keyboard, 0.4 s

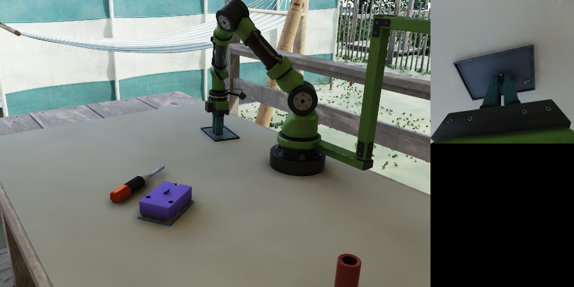R 13 532 1542, -1 100 -1, 35 0 -94, 12. Camera 548, 0 35 94, 100 -1 0

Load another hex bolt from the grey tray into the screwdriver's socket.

> r1 x4
